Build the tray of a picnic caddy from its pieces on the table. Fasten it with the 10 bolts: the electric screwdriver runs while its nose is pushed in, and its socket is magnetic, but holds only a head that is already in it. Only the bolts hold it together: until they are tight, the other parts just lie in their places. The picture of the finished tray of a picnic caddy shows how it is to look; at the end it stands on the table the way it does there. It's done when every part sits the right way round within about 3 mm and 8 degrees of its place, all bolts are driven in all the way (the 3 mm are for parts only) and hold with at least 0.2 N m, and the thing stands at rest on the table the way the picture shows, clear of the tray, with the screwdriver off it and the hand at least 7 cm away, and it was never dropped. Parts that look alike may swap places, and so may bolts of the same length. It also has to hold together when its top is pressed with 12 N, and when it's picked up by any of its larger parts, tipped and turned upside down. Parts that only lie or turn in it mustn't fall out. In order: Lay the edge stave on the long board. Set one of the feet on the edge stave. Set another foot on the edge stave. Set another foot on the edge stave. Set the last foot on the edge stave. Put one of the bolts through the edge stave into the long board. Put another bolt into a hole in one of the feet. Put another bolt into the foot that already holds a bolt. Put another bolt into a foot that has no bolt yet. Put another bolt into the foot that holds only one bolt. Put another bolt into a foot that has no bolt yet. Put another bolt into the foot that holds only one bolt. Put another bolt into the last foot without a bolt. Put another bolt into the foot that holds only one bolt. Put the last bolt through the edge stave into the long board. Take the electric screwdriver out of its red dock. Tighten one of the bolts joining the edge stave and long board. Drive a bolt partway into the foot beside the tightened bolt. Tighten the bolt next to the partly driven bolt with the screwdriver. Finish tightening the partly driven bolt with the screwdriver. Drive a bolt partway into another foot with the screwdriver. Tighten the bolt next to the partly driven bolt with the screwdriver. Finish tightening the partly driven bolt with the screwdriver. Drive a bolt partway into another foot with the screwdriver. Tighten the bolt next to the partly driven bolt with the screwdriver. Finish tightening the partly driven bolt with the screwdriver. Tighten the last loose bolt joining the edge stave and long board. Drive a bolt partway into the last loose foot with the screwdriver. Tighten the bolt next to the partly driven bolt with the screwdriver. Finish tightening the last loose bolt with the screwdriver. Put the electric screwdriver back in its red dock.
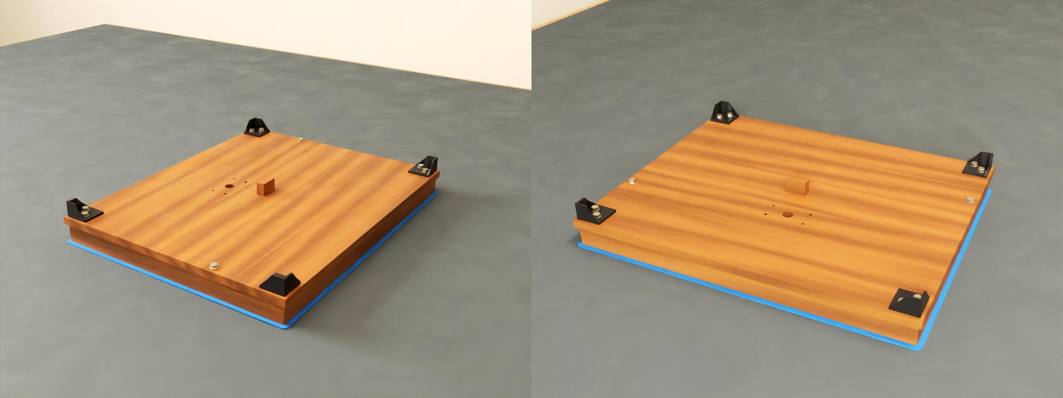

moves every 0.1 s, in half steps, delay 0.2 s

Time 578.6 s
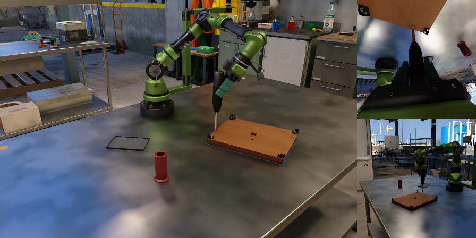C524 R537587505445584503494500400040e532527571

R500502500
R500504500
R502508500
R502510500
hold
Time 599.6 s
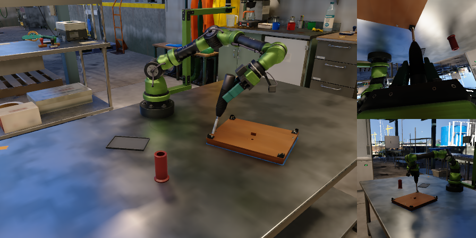C524 R541587491427568504494499400039e540544552

R500502500
R500500500
R498500500
hold
hold
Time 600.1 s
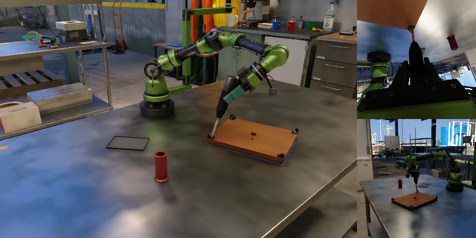C524 R542588491426567504494499400039e540544552

hold
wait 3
R498500500500500502500
R496502501
R498502500
R500502500
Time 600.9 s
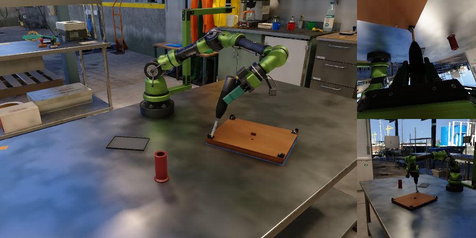C524 R541588491426567504494499400039e540544552

R500504500
hold
R500502500
R502502500
hold
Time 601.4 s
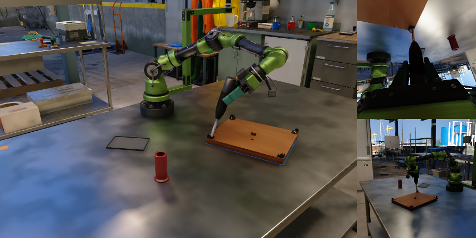C524 R541589491426567504494499400039e540545552

R502502500
R502502500
R500502500
R498504500
R498506500
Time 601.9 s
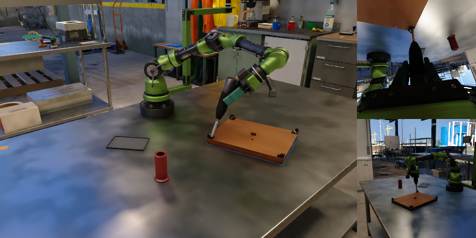C524 R541589491425566503494499400039e540545552

R498506500
R498504500
hold
R498500500
R500496500
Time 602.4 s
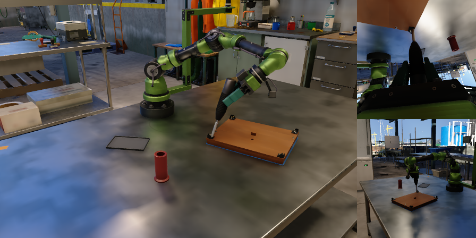C524 R541590491425567504494499400039e540545552

R500496500
hold
hold
hold
hold
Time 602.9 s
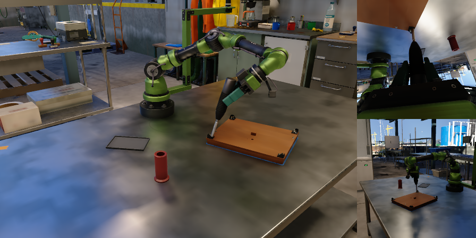C524 R541589491426567504494499400039e540545552

hold
R494496501499500496500
R482494500499500486500
R473494499500500480500
R471494500500500480500
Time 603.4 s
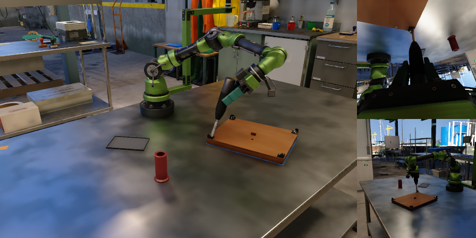C524 R540589491428569504494499400039e540544553

R470496502500500480500
R470498502500500480500
R476502501499500486500
R488510500501500494500
R498512500
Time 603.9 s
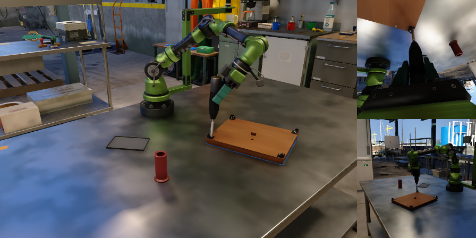C524 R532588491443582503494500400039e534532559

R500508500
hold
hold
hold
hold
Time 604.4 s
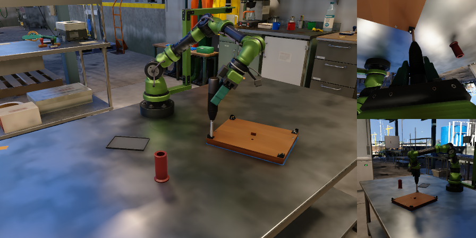C524 R531589491445583503495501400039e533531559

hold
hold
hold
hold
hold
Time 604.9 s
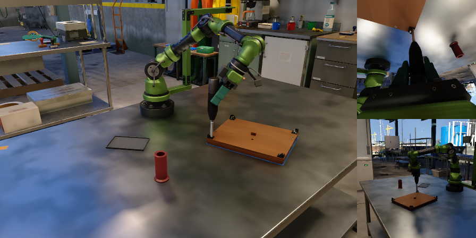C524 R531589491445583503495501400039e533531559

hold
hold
hold
R500502502
R500498502
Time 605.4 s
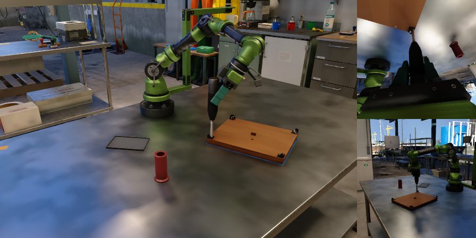C524 R531589491445583503495501400039e533531559

hold
R500500500
hold
hold
hold
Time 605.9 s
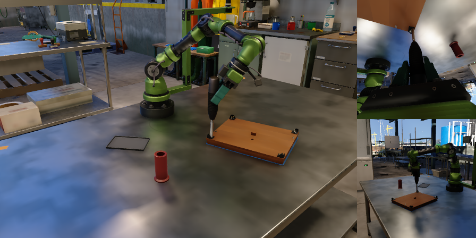C524 R531589491445583503494500400039e533531560

hold
R498500500
R500496500
R502488500
R502480500
R502474502
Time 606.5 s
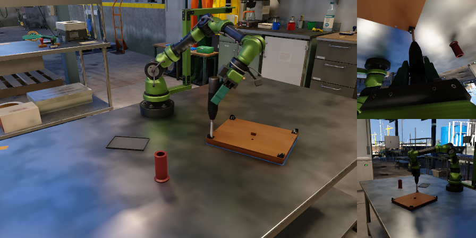C524 R531589491445583503494500400039e533531560

R511480514
R521490526
R521494526
R516496519
R511496512
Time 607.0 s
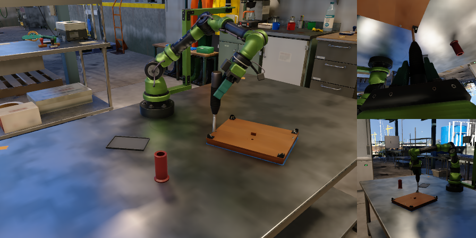C524 R535584495445583503494500400039e532529562

R507496507
R505496503
R503498504
hold
hold
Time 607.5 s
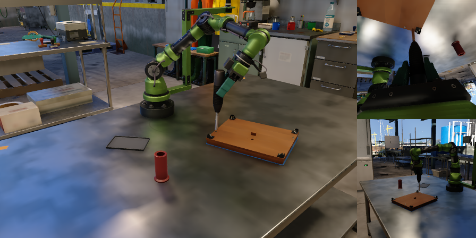C524 R537584497445583504494501400039e532529563

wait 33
R497498496
R483500485502500498500
R470502473506500497500
R471502475506500497500
R478504482506500497500
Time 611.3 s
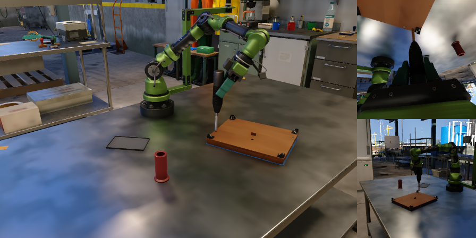C524 R535585496445584504495501400039e532529562

R486502489
R492502491502500500500
R495502497
hold
R500500500
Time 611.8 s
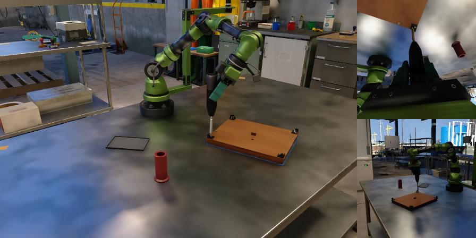C524 R530586491448585508494506400039e531529558

R500500500
R500500500
hold
hold
hold
hold
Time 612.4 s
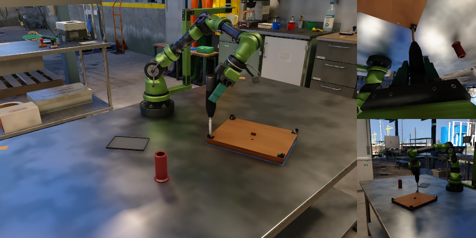C524 R529587491448585508494506400039e531529558

Re504504501
R500500502
R498502502
R500502502
hold
R500502500
R500502500
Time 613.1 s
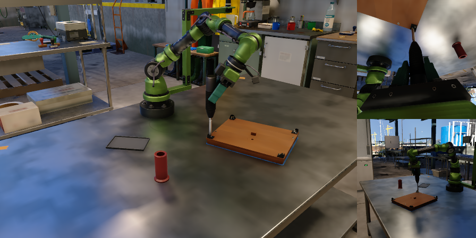C524 R529587491448585508494506400039e531529559

R500502502
hold
R500502500
hold
hold
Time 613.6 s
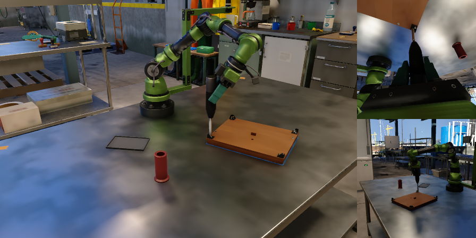C524 R530588491447585508494506400039e532529559

hold
R500504500
R500506500
R500506500
R500506500
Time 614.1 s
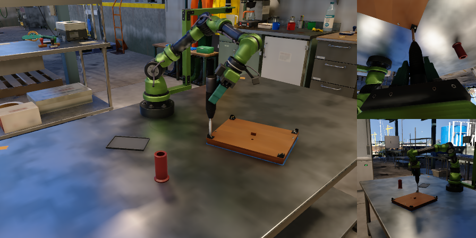C524 R530588491447585508494506400039e532530558

R500506500500500500500
R500502500
R500498500
R500496500
hold
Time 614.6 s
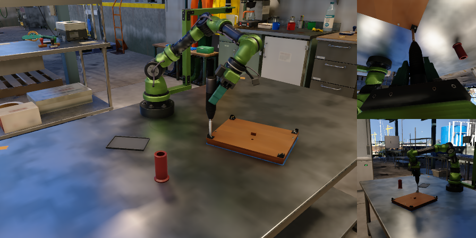C524 R530588491447585508494506400039e532530558

hold
hold
hold
hold
hold
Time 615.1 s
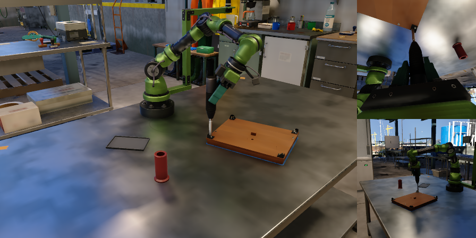C524 R530588491447585508494506400039e532530558

R503498506496500503500
R507498513489500506500
R507504513491500506500
R503510506
R500512502
hold
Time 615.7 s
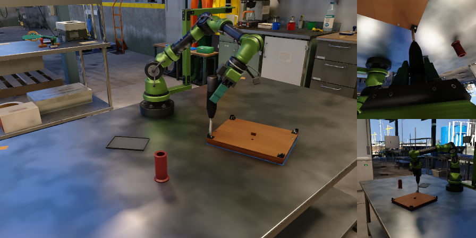C524 R531588493445583504495501400039e533530562

R500506500500500500500
hold
hold
R498508500
hold
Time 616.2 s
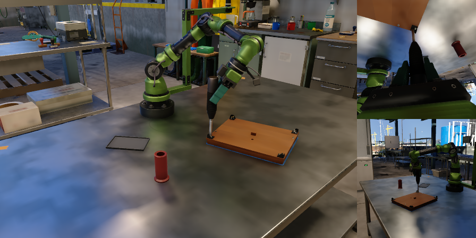C524 R531589493445583503494500400039e533530562

hold
hold
R500506500
hold
hold
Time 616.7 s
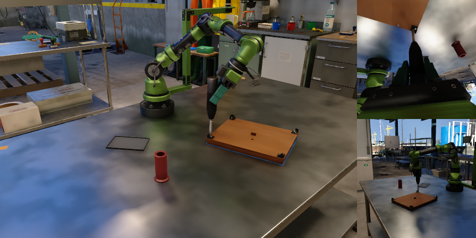C524 R531589493445583503494500400039e533530562

hold
R500506500
hold
hold
R500506500
